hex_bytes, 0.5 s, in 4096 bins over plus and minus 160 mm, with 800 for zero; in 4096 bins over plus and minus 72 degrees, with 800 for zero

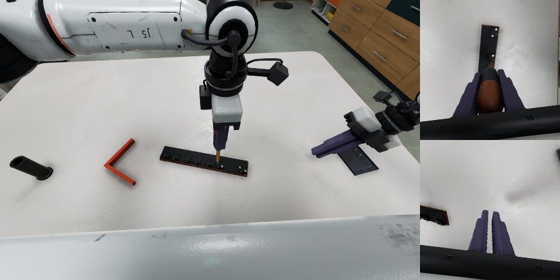R 352 452 255, -48 88 2, 82 45 -35, 9. L 26 345 237, 0 100 0, 5 0 -100, 32. Base. Camera 521, 0 83 56, 100 0 0

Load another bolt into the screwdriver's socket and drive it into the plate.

A48C6B5A563F991C88ECA800800800800800800D3C800800800
